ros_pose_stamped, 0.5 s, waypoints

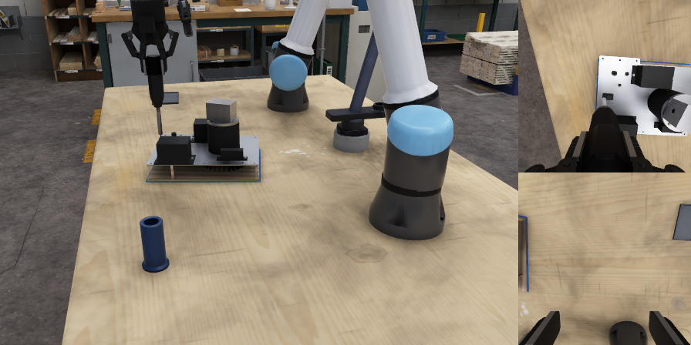R 405 -373 280, -12 10 -99, -5 -99 -10, 85. L 529 -1 261, -2 -1 -100, -98 17 1, 34. Camera 562 1199 510, -22 -88 -41, -97 24 0
right_pose: {position: {x: 0.4052, y: -0.3730, z: 0.2802}, orientation: {x: -0.996, y: 0.022, z: 0.064, w: 0.050}}
right_gripper: {position: 0.0854}
left_pose: {position: {x: 0.5290, y: -0.0015, z: 0.2614}, orientation: {x: 0.643, y: -0.766, z: -0.002, w: 0.008}}
left_gripper: {position: 0.0338}

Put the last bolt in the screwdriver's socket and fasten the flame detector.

right_pose: {position: {x: 0.3984, y: -0.3899, z: 0.3012}, orientation: {x: -1.000, y: 0.001, z: 0.008, w: -0.004}}
left_pose: {position: {x: 0.5278, y: -0.0010, z: 0.2605}, orientation: {x: 0.643, y: -0.765, z: -0.001, w: 0.009}}
left_gripper: {position: 0.0240}
